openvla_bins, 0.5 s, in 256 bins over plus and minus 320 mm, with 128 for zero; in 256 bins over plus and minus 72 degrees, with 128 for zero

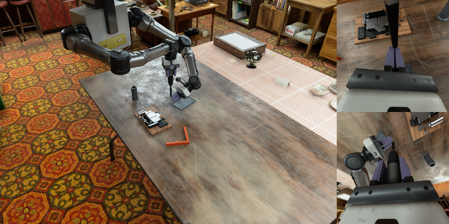R 15 -232 1606, 2 79 61, -97 16 -18, 33. L 34 -87 1732, -80 60 0, -28 -38 88, 2. Base. Camera 1083, -2 -79 -62

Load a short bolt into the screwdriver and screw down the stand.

128 128 128 128 128 128 0 128 127 130 152 124 132 1 128 128 128
